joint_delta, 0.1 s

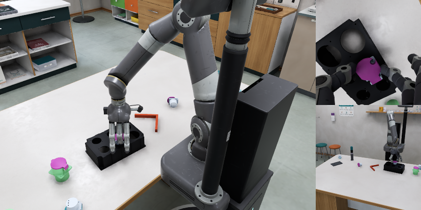R joints 17 17 36 129 -25 45 -122, 441 122 108, -1 3 -100, -76 65 3, 49, tips 0 -38 176, 30 95 176, 0 35 178, -30 94 176. Torso joints 680. Base. Camera -322 659 915, 58 -59 -57, -71 -71 1

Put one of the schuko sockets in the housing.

R479515487497476500531485t500514497i500501500m500479494r500501500
